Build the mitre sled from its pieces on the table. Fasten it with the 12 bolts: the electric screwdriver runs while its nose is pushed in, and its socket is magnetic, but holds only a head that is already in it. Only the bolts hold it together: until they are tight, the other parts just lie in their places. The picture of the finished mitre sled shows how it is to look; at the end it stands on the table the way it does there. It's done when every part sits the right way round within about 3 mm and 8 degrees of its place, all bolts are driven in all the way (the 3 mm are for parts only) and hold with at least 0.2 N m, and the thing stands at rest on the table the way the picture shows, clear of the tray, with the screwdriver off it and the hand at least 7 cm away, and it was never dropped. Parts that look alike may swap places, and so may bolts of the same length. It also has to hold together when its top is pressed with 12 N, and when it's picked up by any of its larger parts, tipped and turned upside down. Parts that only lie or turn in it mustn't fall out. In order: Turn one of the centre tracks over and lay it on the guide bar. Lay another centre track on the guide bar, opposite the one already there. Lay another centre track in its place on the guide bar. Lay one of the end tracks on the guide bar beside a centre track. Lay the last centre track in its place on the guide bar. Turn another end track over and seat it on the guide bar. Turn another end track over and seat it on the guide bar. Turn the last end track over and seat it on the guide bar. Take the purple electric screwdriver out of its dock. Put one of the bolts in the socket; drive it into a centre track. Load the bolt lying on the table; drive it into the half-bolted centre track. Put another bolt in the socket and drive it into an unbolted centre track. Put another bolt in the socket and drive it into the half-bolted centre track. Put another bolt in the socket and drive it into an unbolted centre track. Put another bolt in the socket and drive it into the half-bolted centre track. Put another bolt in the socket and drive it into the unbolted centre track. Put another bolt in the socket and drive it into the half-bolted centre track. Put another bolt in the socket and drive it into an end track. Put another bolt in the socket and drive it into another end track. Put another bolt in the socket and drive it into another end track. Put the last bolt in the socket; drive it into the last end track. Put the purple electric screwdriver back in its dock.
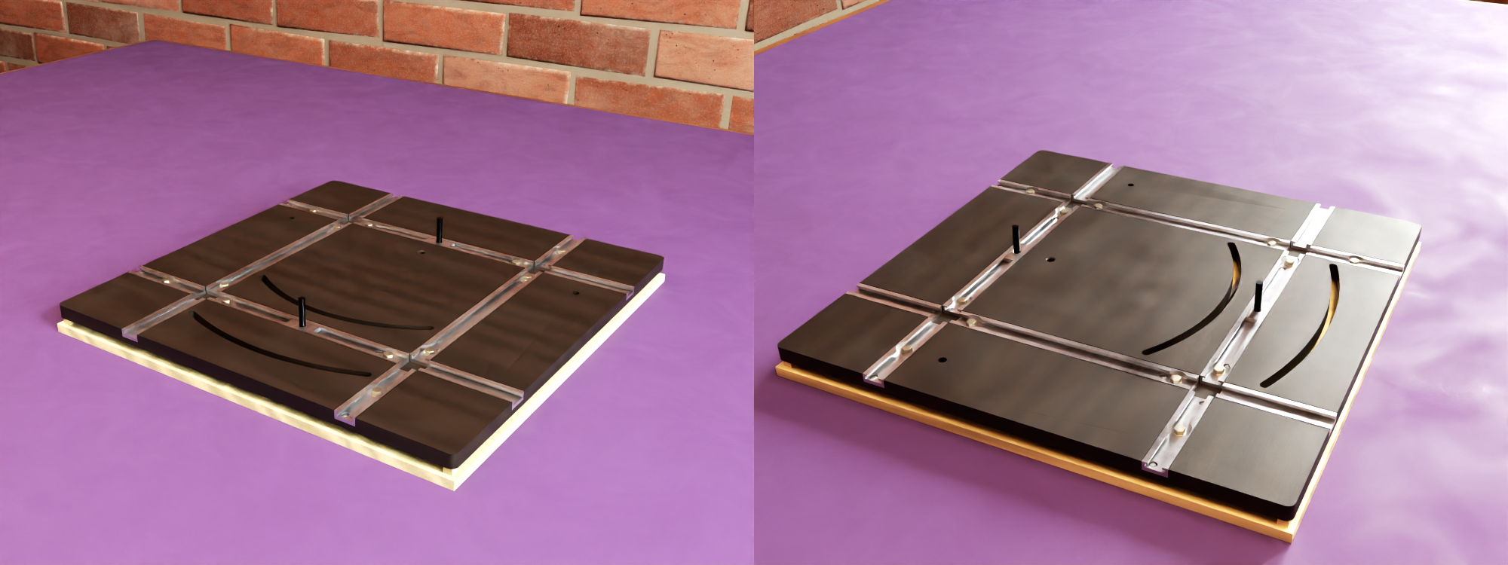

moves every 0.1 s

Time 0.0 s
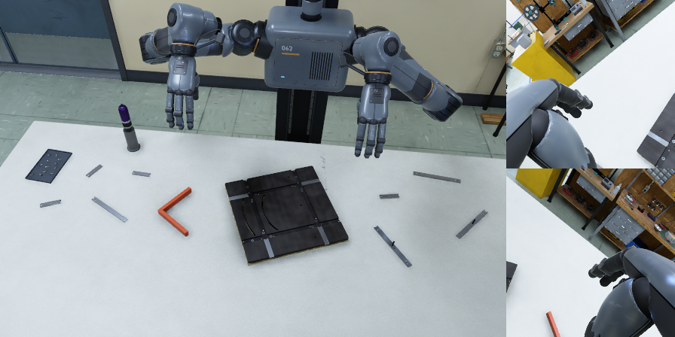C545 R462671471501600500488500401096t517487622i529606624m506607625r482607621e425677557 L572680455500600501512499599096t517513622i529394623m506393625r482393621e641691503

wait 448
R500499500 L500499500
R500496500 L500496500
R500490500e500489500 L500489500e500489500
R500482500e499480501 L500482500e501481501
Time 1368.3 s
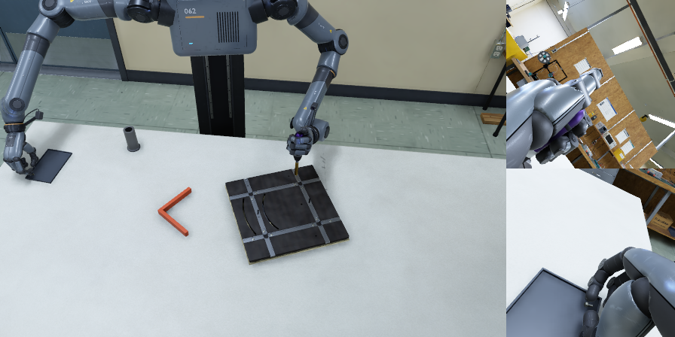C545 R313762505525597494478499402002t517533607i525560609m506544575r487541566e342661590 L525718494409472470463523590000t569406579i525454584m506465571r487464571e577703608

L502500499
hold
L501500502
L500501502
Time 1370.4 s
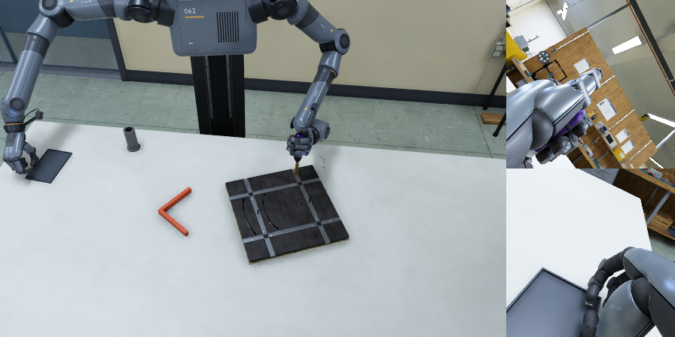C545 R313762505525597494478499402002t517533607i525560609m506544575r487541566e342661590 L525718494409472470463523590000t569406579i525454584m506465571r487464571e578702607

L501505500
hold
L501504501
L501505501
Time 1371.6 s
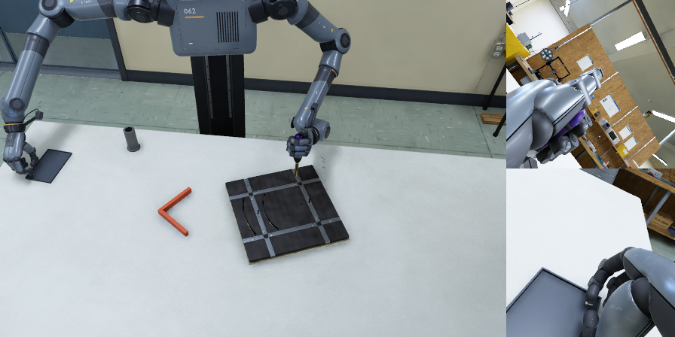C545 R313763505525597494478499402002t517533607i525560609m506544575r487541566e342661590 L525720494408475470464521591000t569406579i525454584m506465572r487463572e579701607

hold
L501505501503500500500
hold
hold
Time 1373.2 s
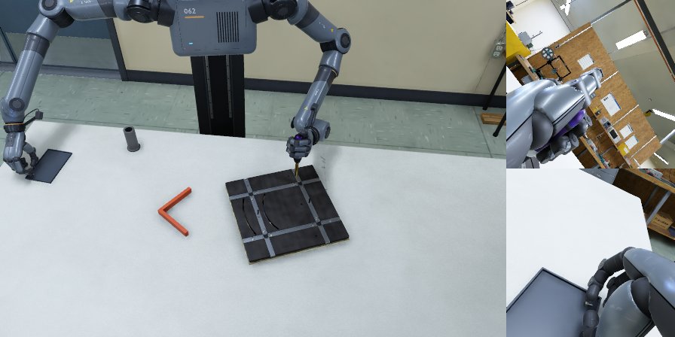C545 R313763505525597494478499402002t517533607i525560609m506544575r487541566e342661590 L524720494408475470464521591000t569406579i525454584m506465572r487463572e579701607

hold
hold
L502506501
hold
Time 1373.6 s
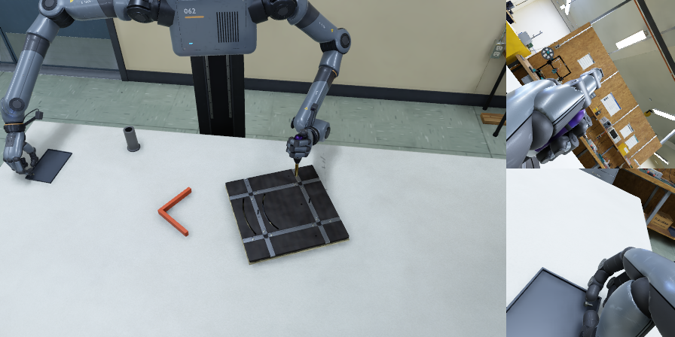C545 R313763505525597494478499402002t517533607i525560609m506544575r487541566e342661590 L524720494408475470464521591000t569406579i525454584m506465572r487463572e579701606

L502506501
hold
Li500500498m500499500r500499500
L501506501
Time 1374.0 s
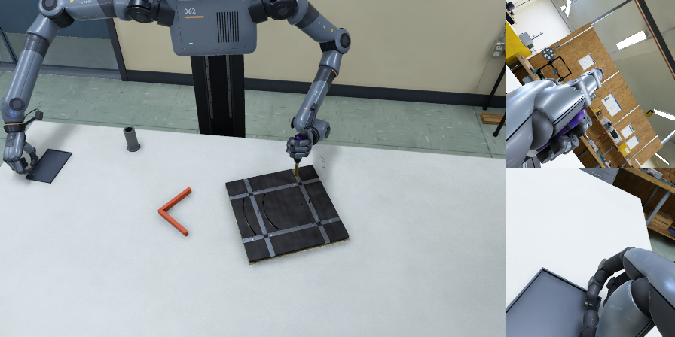C545 R313763505525597494478499402002t517533607i525560609m506544575r487541566e342661590 L524721494408476469464521591000t570406579i525453584m506465572r487463572e578701607

hold
Li500500498m500498500
L501506501502499502500r500499499
hold
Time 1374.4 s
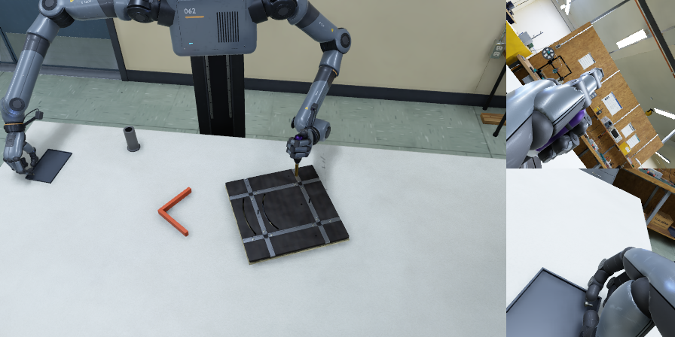C545 R313762505525597494478499402002t517533607i525560609m506544575r487541566e342661590 L525721494408476469464521591000t570406579i525453585m506464574r487462574e579701607

hold
Lr500499499
Li500502496m500500492r500501493
hold
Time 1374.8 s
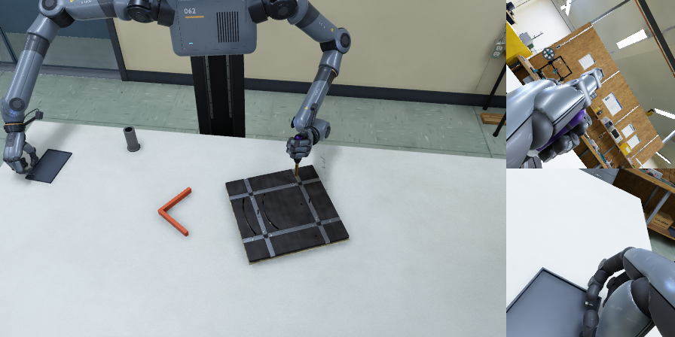C545 R313762505525597494478499402002t517533607i525560609m506544575r487541566e342661590 L525721494408477469464521591000t570406579i525452585m506464574r487461574e579701607

hold
hold
Lr500500496
Li500501498m500498496
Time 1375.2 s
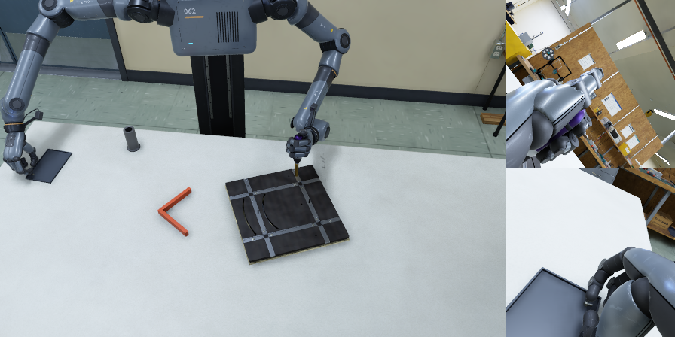C545 R313763505525597494478499402002t517533607i525560609m506544575r487541566e342661590 L524721494408476469464521591000t570406579i525454584m506465572r487463572e578701607

hold
hold
hold
hold
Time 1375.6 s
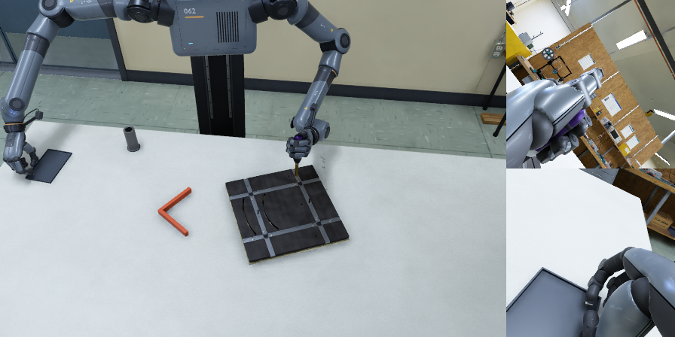C545 R313763505525597494478499402002t517533607i525560609m506544575r487541566e342661590 L524721494408476469464521591000t570406579i525454584m506465572r487463572e578701607

hold
hold
hold
hold
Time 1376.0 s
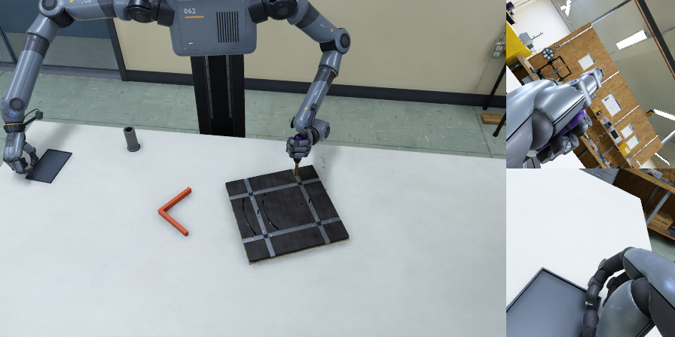C545 R313763505525597494478499402002t517533607i525560609m506544575r487541566e342661590 L524721494408476469464521591000t570406579i525454584m506465572r487463572e578701607

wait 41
Rt500502500i500497500
R500500499t500501499i500498499m500500499
R499500497500501500500t501504498i500496498m500500497r500500498
R499501496500502500500t501506498i500495497r500500497
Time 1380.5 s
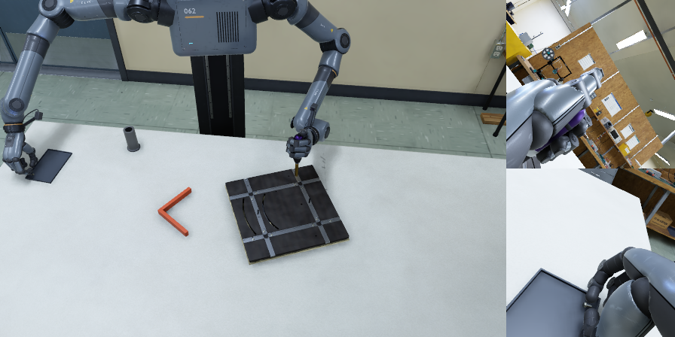C545 R312763504525597493477499403000t518535606i525557608m506544573r487541565e342661589 L524721494408476469464521591000t570406579i525454584m506465572r487463572e578701607

R498502496501502500500m500500497
R498502496501503500500i500497499m500500497r500500497
R499502495t499497502i500503503m500500503r500500503
R500502497500501500500
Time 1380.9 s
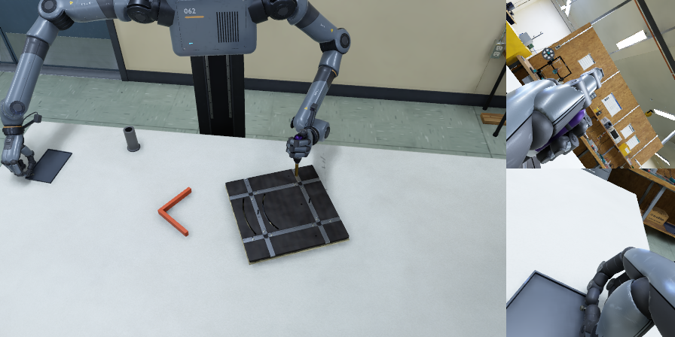C545 R311764502525597493474500403000t518538606i525555608m506544572r487540564e342662587 L524721494408476469464521591000t570406579i525454584m506465572r487463572e578701607

R500502498500501500500
R500502499
R500502499
R501503499
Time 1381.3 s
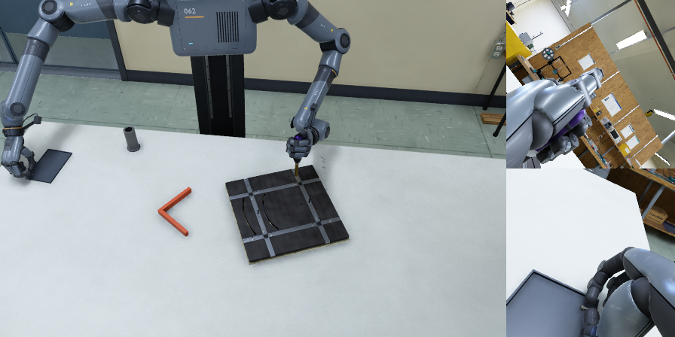C545 R311765502525597493474500404000t517536607i525557609m506544575r487541567e342663587 L524721494408476469464521591000t570406579i525454584m506465572r487463572e578701607

R501504500
R501504500
R501504500
R500504500
